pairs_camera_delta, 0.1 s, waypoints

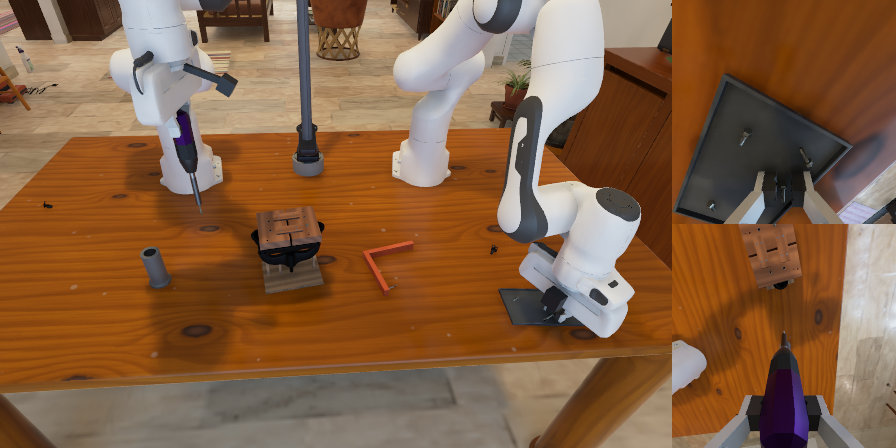R -268 -173 678, 0 81 59, -3 59 -81, 32. L 458 182 822, -1 77 63, 50 55 -67, 12. Camera 669, 1 -78 -63

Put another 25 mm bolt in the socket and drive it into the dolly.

R: position x=-26 y=+5 z=-3 rotation rx=+0.6 ry=-0.1 rz=+0.4 grip=-9 | L: position x=-1 y=-1 z=+0 rotation rx=+0.2 ry=-0.4 rz=+0.2
